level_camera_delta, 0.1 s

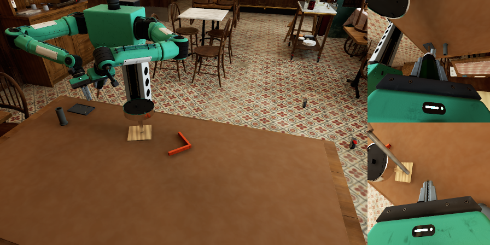R -510 658 1132, 36 81 -46, -91 19 -37, 2. L -403 528 1045, -38 79 48, -79 0 -62, 33. Base. Camera 864, 0 59 81, 100 0 0

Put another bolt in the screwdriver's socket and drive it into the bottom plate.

R510495490485477511498 L500501501500500500468 B500500500
